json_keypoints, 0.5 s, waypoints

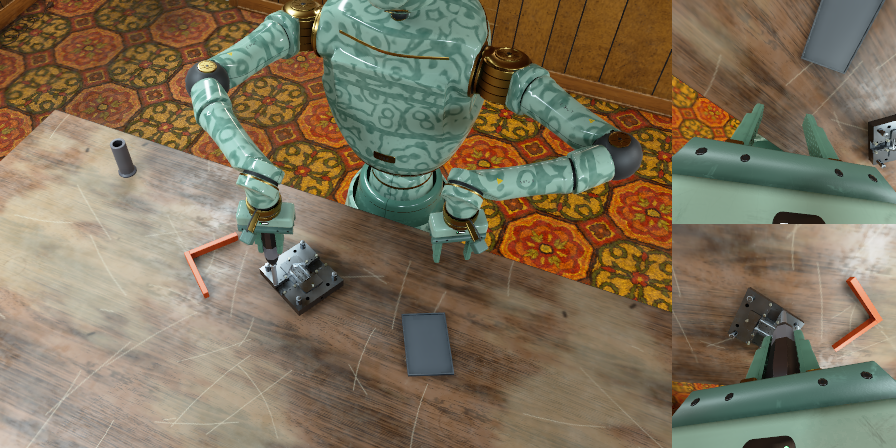R 585 -92 156, 0 0 -100, 33 -94 0, 29. L 427 260 122, 0 -1 -100, 51 -86 1, 56. Base. Camera 1304 407 1279, -57 -27 -77, -41 91 -2
{"right": {"points": [584.3, -91.7, 275.8, 576.3, -68.8, 155.8, 592.7, -115.0, 155.9]}, "left": {"points": [426.5, 260.7, 242.0, 445.8, 227.3, 122.3, 407.5, 292.4, 121.7]}, "base": [0.0, 0.0, 0.000]}

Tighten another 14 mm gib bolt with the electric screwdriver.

{"right": {"points": [585.3, -91.5, 271.2, 578.6, -73.5, 151.2, 591.7, -110.1, 151.3]}, "left": {"points": [426.8, 260.4, 241.9, 446.1, 227.0, 122.1, 407.7, 292.1, 121.7]}, "base": [0.2, 0.0, 0.000]}
